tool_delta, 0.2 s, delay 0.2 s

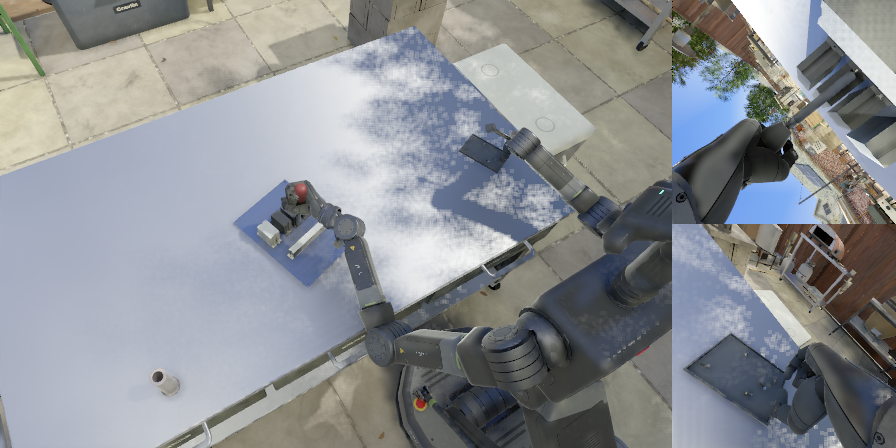R 605 1200 967, -5 100 8, 53 -4 85, 6, tips 18 32 107, 18 62 108, 7 43 74, -10 40 66, -22 39 60. L -113 1083 696, -100 3 -1, 0 -8 -100, 0, tips 35 -63 103, 20 -36 71, 6 -35 70, -9 -30 65, -21 -29 64. Base. Camera 1244, 4 87 50, 100 -4 0

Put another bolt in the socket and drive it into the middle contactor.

R500500500500500500499t500500500i500499500m500500500r500500499l500500500 L499499499500500500500t499497499i502493485m499490486r498488491l499488484 B500500500
